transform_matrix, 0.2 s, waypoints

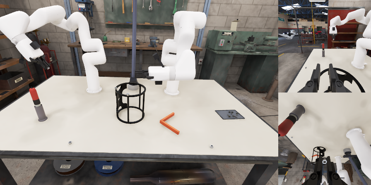R 323 -516 298, 0 57 -82, -100 0 0, 10. L 442 48 298, 0 -100 -5, -100 0 0, 21. Camera 1145 40 559, -89 1 -46, 0 100 3
right matrix: -0.004 -1.000 -0.002 0.323 -0.824 0.002 0.567 -0.516 -0.567 0.003 -0.824 0.298; gripper: 0.010
left matrix: -0.004 -1.000 0.001 0.442 -0.049 -0.001 -0.999 0.048 0.999 -0.004 -0.049 0.298; gripper: 0.021

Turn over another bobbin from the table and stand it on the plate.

right matrix: -0.003 -1.000 -0.002 0.347 -0.746 0.001 0.666 -0.476 -0.666 0.003 -0.746 0.320; gripper: 0.000
left matrix: 0.000 -1.000 -0.008 0.432 0.005 0.008 -1.000 0.063 1.000 0.000 0.005 0.303
